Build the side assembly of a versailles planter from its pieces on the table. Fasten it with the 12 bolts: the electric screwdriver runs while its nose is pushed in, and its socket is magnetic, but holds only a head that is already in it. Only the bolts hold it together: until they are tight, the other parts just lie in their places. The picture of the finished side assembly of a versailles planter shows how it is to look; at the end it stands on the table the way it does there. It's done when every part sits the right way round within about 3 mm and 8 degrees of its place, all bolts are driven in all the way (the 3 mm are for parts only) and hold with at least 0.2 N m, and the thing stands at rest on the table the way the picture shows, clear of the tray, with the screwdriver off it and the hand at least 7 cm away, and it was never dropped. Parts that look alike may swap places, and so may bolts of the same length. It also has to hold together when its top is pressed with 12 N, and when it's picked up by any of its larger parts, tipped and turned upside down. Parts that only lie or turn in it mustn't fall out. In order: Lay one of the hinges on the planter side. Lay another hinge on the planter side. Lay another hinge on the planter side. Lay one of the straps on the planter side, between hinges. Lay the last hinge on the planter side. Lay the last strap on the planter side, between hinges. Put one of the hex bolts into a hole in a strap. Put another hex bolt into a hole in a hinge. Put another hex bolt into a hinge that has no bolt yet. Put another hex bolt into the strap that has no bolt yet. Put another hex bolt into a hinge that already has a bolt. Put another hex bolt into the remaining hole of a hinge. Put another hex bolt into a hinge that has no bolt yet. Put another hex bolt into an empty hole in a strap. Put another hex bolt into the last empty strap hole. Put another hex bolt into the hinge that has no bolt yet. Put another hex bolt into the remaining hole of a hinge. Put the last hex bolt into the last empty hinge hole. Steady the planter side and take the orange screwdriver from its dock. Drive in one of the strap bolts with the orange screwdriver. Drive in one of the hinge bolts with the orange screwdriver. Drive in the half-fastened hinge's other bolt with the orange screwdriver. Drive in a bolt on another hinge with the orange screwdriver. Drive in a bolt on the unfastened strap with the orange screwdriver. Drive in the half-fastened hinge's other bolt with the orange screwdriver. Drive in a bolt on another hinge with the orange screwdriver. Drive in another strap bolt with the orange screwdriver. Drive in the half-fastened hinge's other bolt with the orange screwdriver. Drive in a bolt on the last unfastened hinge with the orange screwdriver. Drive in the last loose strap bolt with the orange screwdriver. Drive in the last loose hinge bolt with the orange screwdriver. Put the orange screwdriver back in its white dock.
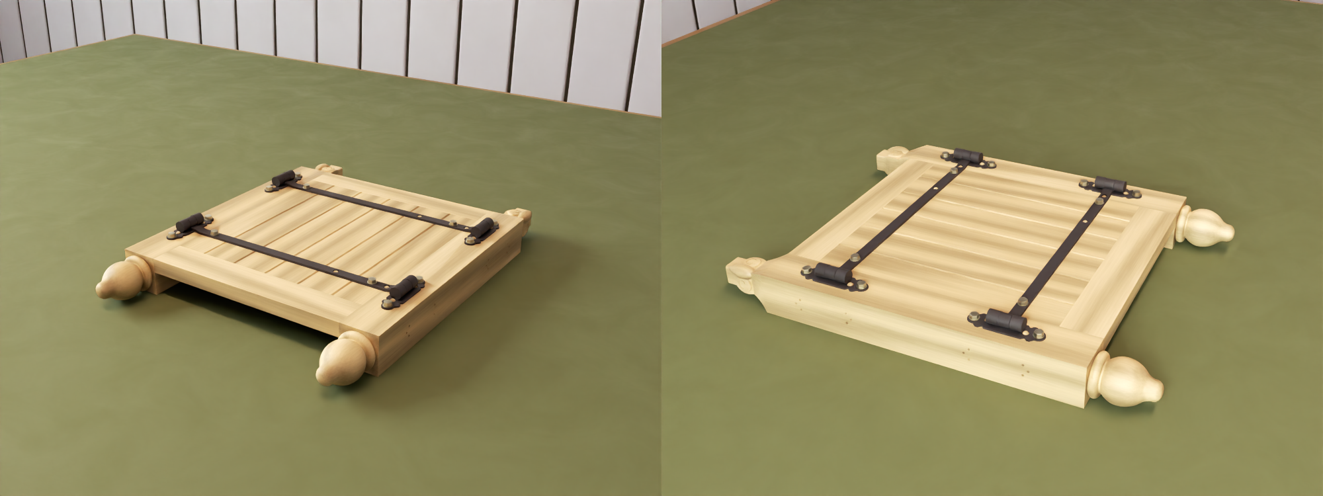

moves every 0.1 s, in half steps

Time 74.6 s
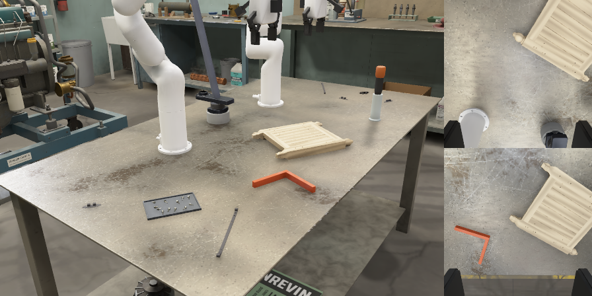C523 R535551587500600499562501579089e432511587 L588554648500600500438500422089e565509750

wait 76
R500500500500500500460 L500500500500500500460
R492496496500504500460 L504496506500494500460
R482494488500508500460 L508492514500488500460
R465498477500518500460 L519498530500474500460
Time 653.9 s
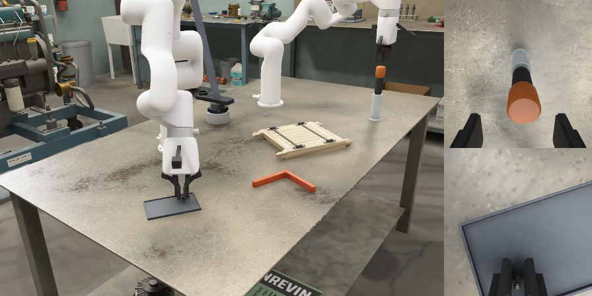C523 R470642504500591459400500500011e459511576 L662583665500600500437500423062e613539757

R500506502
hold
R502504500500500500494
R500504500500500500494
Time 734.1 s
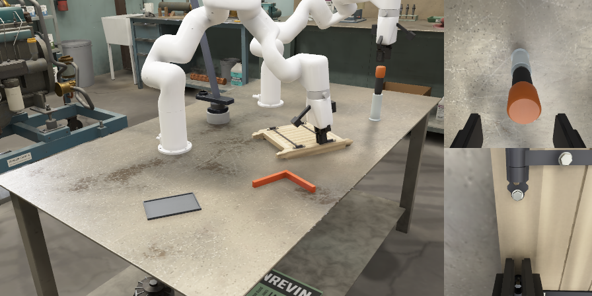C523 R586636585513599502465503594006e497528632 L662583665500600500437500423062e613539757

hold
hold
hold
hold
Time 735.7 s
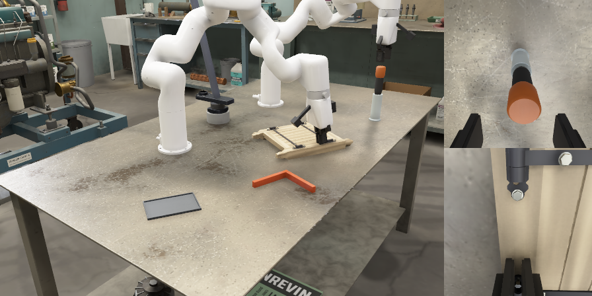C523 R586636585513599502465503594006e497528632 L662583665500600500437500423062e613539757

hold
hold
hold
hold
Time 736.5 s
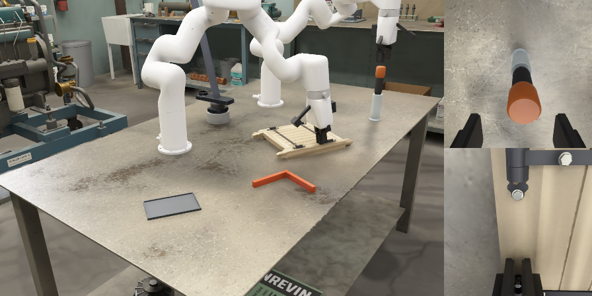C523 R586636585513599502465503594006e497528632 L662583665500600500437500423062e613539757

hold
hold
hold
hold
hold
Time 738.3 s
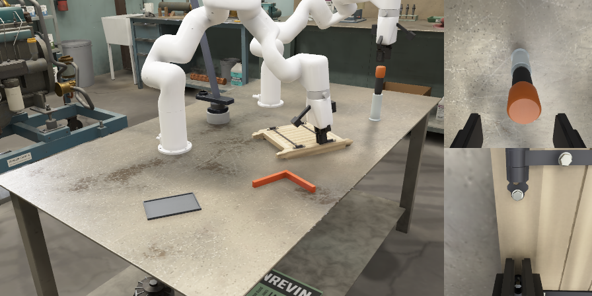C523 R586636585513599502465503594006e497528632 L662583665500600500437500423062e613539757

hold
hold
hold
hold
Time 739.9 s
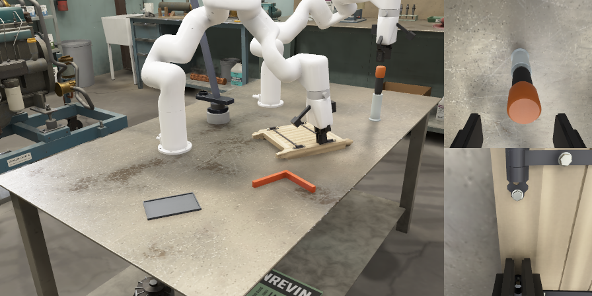C523 R586636585513599502465503594006e497528632 L662583665500600500437500423062e613539757

hold
hold
hold
hold
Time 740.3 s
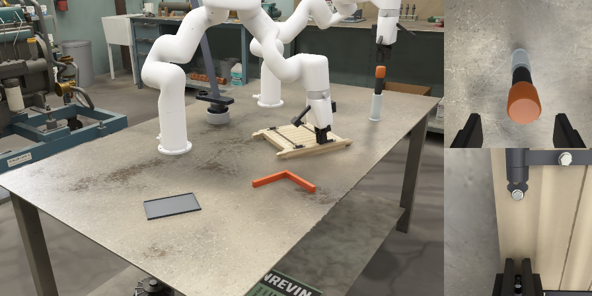C523 R586636585513599502465503594006e497528632 L662583665500600500437500423062e613539757

hold
hold
hold
hold
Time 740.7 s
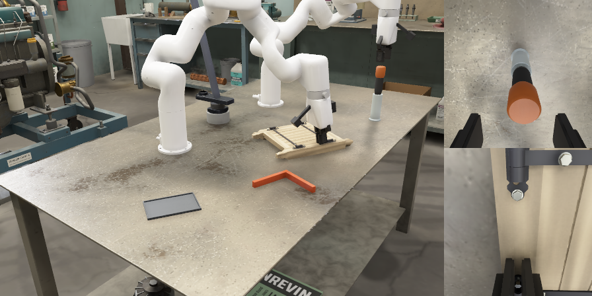C523 R586636585513599502465503594006e497528632 L662583665500600500437500423062e613539757

hold
hold
hold
hold
hold
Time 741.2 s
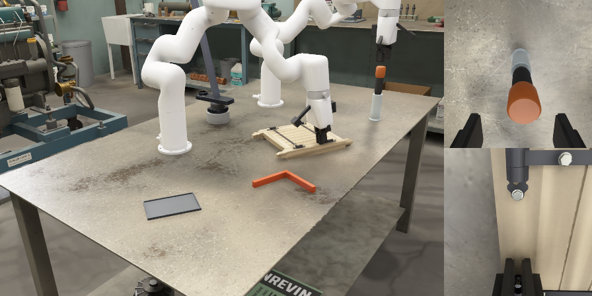C523 R586636585513599502465503594006e497528632 L662583665500600500437500423062e613539757

hold
hold
hold
hold
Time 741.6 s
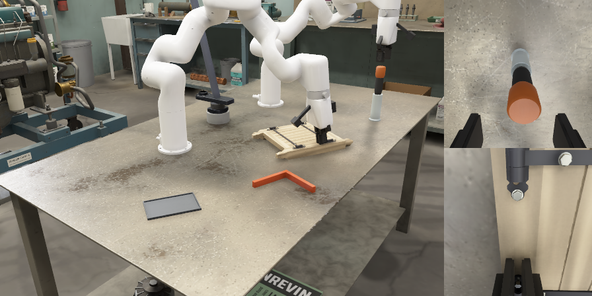C523 R586636585513599502465503594006e497528632 L662583665500600500437500423062e613539757

hold
hold
hold
hold
hold
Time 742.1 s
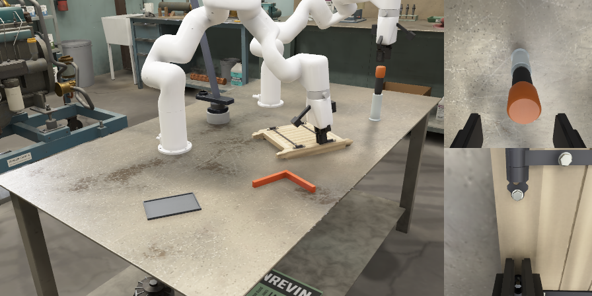C523 R586636585513599502465503594006e497528632 L662583665500600500437500423062e613539757

hold
hold
hold
hold
hold
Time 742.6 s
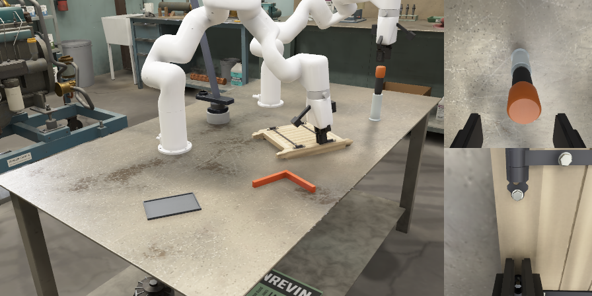C523 R586636585513599502465503594006e497528632 L662583665500600500437500423062e613539757

hold
hold
hold
hold
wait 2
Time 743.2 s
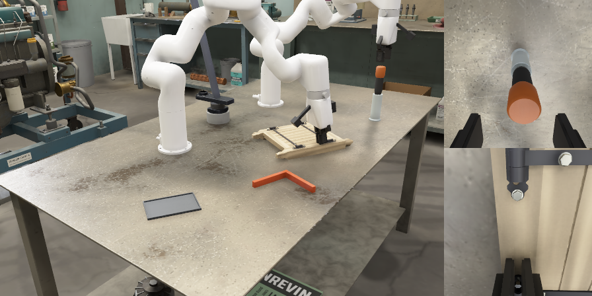C523 R586636585513599502465503594006e497528632 L662583665500600500437500423062e613539757

hold
hold
R500504500500500500514
R500504500500500500508
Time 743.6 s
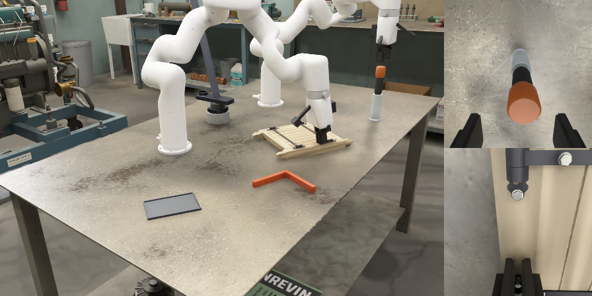C523 R586636585513599502465503594006e498528632 L662583665500600500437500423062e613539757

hold
hold
R498506504
hold
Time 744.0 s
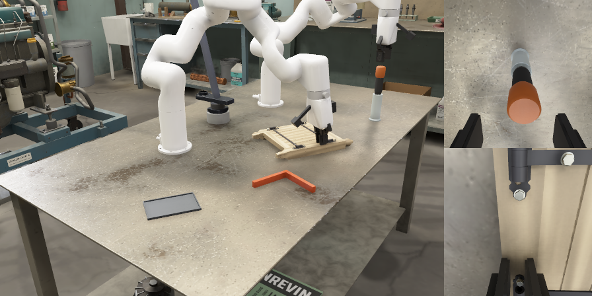C523 R586636585513599502465503594014e498528632 L662583665500600500437500423062e613539757

R498498504
R498484502
R498466500500494500500
R496446496500480498500e474476491
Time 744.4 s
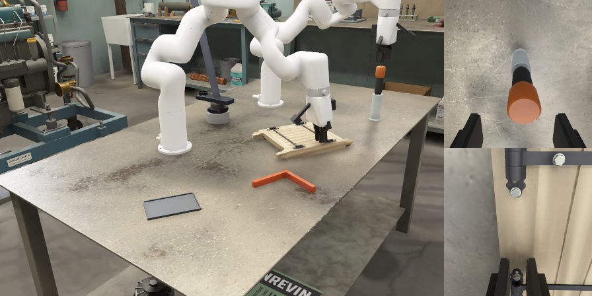C523 R586633586513599502464503593014e496526631 L662583665500600500437500423062e612539757

R490442498500464500500
R484454500500448500500
R480466500500438500500
R476478501500436502500
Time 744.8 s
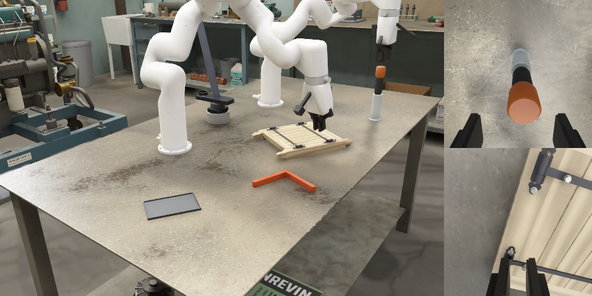C523 R583624585513599506439503579014e490520626 L662583665500600500437500423062e613539757

R480482504500434500500
R482486504500432500500
R482490504500434500500
R484490508500432502500
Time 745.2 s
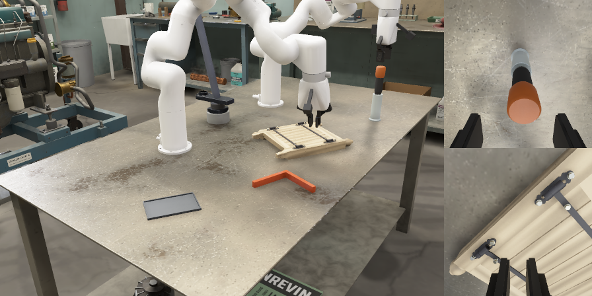C523 R579620586508599511406503535014e486515619 L662583665500600500437500423062e612539757

R484492506500434502500e494494486
R484494510500434500500
R482496510500436500500
R482498510500434500500
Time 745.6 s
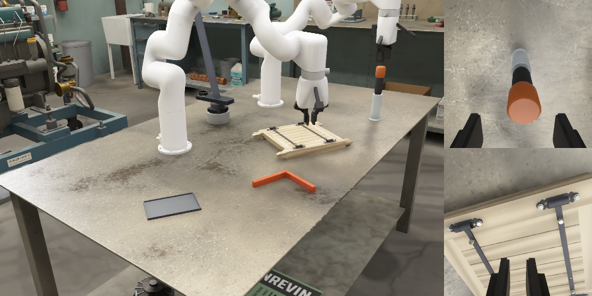C523 R575619588501599513401503487014e484514616 L662583665500600500437500423062e612539757

R482498512498434500500
R482498512496436498500
R482500516492436496500
R480500516486438492500
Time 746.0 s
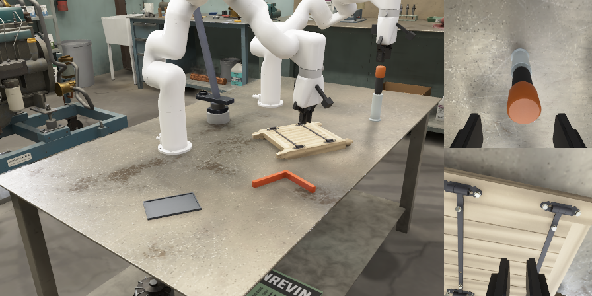C523 R572619590497599511415503447014e481512613 L662583665500600500437500423062e612539757

R478502517484438486500
R478500515482438480500
R476502515481442476500
R476504519483444470500
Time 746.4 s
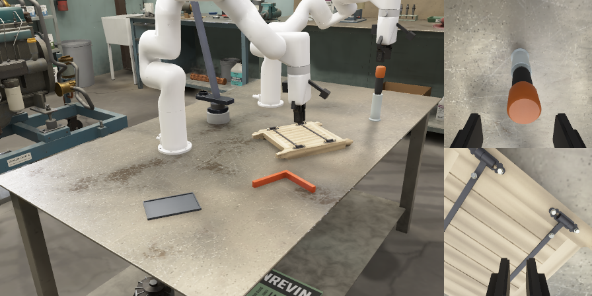C523 R567619594508600497452502412014e469507603 L662583665500600500437500423062e612539757

R474508515485446466500
R474506515487446460500
R474508515491448458500
R472510513495450456500
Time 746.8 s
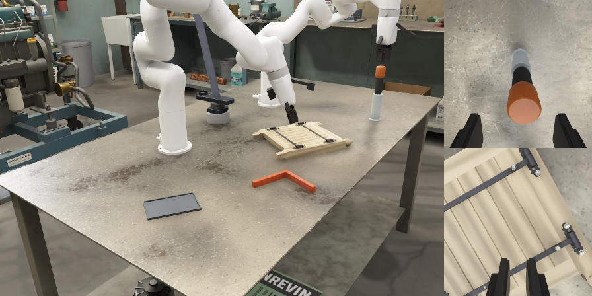C523 R562620597536593497490501401014e456507589 L662583665500600500437500423062e612539757

R474514513499452456500
R472520511505454456500
R476522509507460462500
R480522502507470468500e625518547
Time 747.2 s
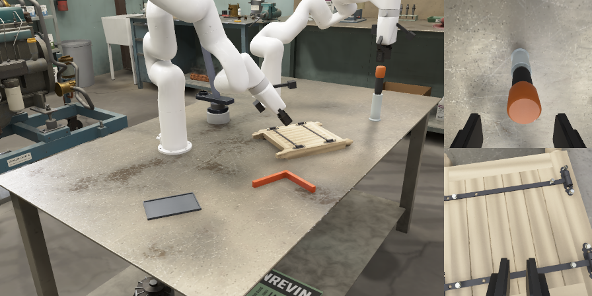C523 R557623600559580513520501402014e464507596 L662583665500600500437500423062e612539757

R488520498505478474500
R490524498506486482500
R496522494504492488500
R500518494502496494500
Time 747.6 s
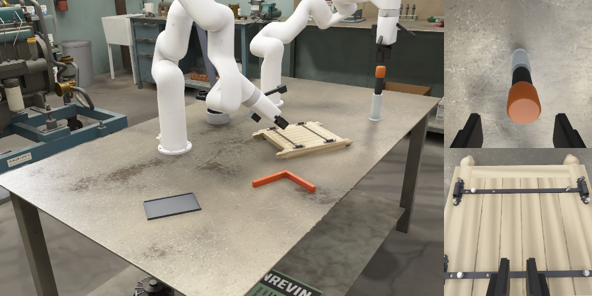C523 R554627601568568526535500406014e486513602 L662583665500600500437500423062e612539756

R502514494502498496500
R502508494
hold
hold
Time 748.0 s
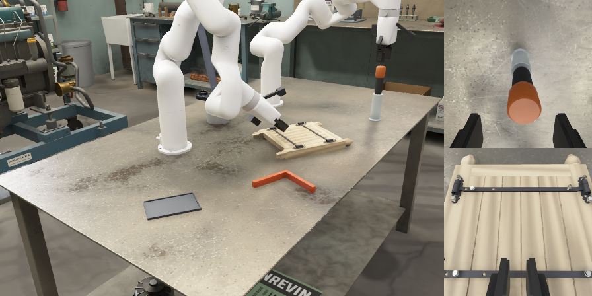C523 R554628600569567527536501407014e492516603 L662583665500600500437500423062e612539757

hold
hold
R502500500
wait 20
R500506498
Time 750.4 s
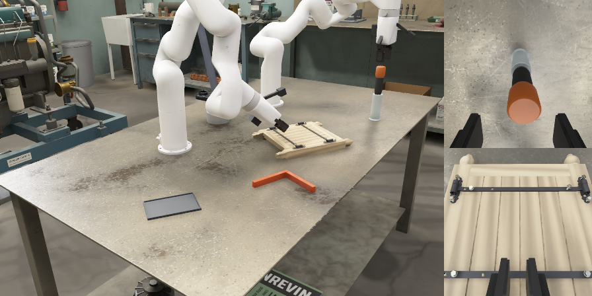C523 R554628600569567527536501407014e492516603 L662583665500600500437500423062e612539757

R500514498
R500518498
R500520498
R502518498
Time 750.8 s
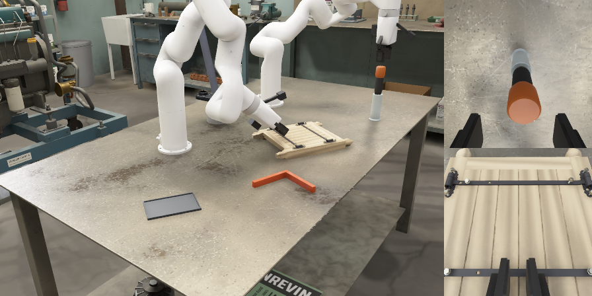C523 R554632600569567527536501407014e497519603 L662583665500600500437500423062e612539757

R502516500
R502512500
R500508500
R500508500
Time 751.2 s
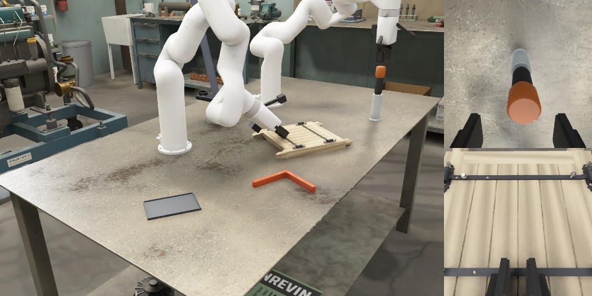C523 R554634599569567527536501407014e501522604 L662583665500600500437500423062e612539757

R500506500
R500508500
R498510500
hold
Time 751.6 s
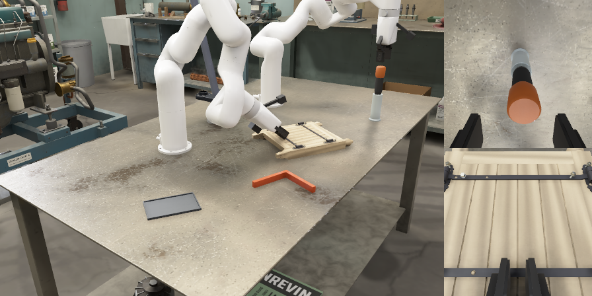C523 R554635599570566527536500407014e502524604 L662583665500600500437500423062e612539757

R498510500
hold
hold
hold
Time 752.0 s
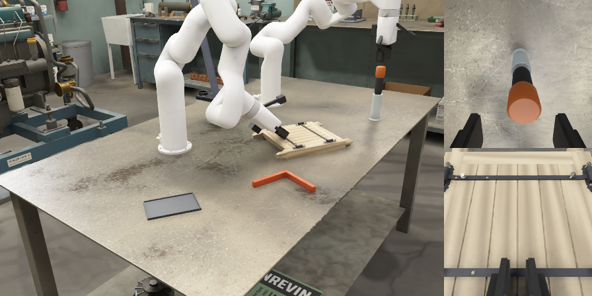C523 R554635599570566527536500407014e502524604 L662583665500600500437500423062e612539757

hold
hold
hold
hold
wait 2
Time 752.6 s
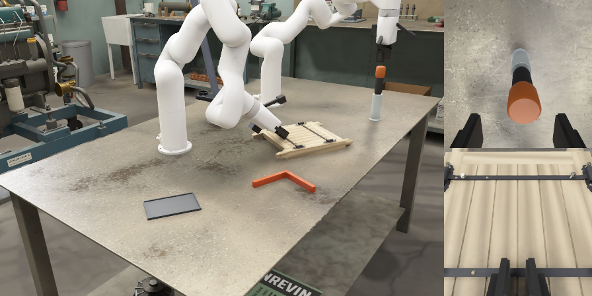C523 R554635599570566527536500407014e502524604 L662583665500600500437500423062e612539757

hold
hold
hold
hold
hold
